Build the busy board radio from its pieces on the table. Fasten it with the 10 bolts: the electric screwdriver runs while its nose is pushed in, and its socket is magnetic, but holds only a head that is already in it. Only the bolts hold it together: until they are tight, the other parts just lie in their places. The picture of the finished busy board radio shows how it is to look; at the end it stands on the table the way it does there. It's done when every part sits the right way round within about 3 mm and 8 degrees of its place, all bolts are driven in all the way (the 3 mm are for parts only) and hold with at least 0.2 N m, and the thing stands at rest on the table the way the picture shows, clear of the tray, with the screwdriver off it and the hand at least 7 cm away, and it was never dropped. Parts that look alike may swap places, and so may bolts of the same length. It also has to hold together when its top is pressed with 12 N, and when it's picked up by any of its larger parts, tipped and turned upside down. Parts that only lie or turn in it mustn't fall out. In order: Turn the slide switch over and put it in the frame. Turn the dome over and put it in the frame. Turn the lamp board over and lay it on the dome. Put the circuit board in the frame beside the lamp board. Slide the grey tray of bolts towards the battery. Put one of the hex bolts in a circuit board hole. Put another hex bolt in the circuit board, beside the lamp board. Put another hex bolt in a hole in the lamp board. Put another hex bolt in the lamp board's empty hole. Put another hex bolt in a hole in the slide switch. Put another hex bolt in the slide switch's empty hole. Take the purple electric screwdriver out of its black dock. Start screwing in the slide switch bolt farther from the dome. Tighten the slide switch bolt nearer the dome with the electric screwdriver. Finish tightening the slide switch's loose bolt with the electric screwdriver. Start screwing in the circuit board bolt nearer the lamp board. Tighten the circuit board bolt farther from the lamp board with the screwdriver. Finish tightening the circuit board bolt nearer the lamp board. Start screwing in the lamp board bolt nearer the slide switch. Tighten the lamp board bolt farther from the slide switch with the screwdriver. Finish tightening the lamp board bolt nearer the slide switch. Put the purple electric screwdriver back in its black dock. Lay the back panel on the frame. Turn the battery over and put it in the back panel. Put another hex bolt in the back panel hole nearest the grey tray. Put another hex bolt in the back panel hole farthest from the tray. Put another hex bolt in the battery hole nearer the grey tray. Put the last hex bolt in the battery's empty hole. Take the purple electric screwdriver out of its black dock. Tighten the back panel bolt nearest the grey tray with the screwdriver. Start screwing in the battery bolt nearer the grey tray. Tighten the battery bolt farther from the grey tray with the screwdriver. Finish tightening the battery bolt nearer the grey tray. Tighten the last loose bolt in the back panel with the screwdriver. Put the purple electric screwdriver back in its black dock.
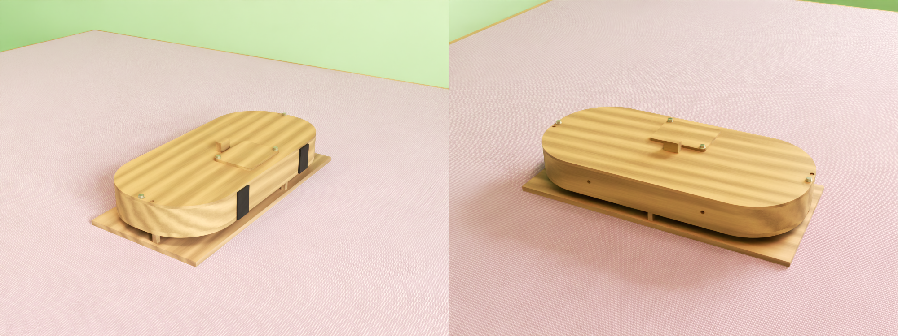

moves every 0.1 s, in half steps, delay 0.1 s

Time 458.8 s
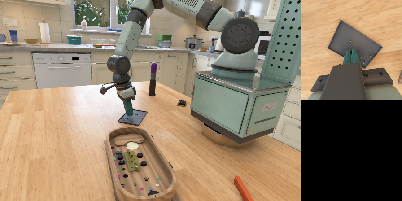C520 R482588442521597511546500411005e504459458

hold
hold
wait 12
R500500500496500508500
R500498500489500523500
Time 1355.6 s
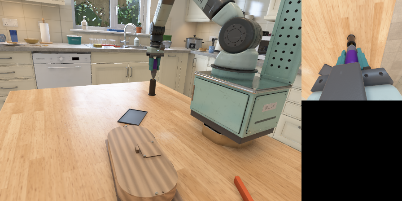C520 R510552527499600501584500554035e530437471

hold
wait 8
R500500500
R497502499
R497506499
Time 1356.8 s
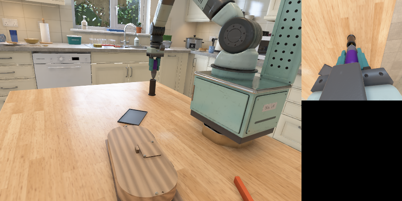C520 R510552527499600501584500554035e530437471

R497508499
R500510500
R500510500
R500510500
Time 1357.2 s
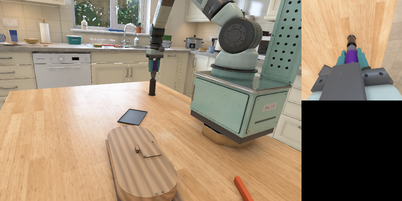C520 R509554527499600501584500554035e529438471

R500510500
R500510500
R500508500
R498506501
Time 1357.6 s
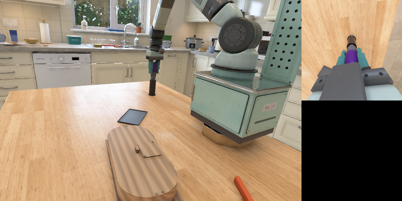C520 R509556527499600501584500554035e529440472

hold
hold
hold
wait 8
R498502501500502500528
